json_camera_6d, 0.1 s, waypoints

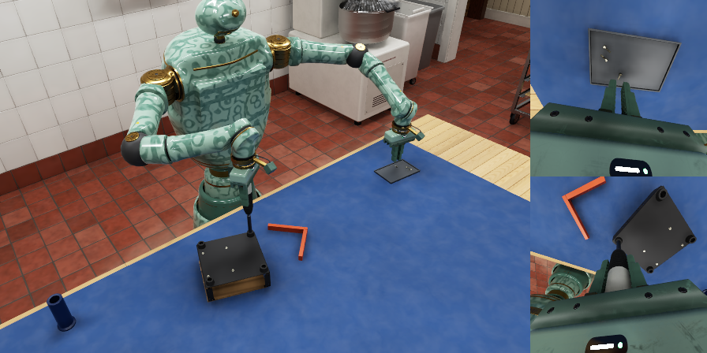R -51 62 1271, 5 81 58, -31 57 -76, 30. L 509 -74 1708, 4 81 58, -91 27 -31, 11. Base. Camera 1008, -5 -81 -59
{"right": {"position": [-0.051, 0.062, 1.271], "rotation": [0.948, 0.147, -0.281, -0.314, 0.567, -0.762], "gripper": 0.030}, "left": {"position": [0.509, -0.074, 1.708], "rotation": [0.406, 0.520, -0.751, -0.913, 0.269, -0.306], "gripper": 0.011}, "base": [0.000, 0.000, 0.000]}

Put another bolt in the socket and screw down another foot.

{"right": {"position": [-0.051, 0.066, 1.274], "rotation": [0.948, 0.150, -0.280, -0.314, 0.567, -0.762], "gripper": 0.000}, "left": {"position": [0.511, -0.059, 1.719], "rotation": [0.417, 0.519, -0.747, -0.908, 0.276, -0.316], "gripper": 0.011}, "base": [0.000, -0.001, 0.000]}
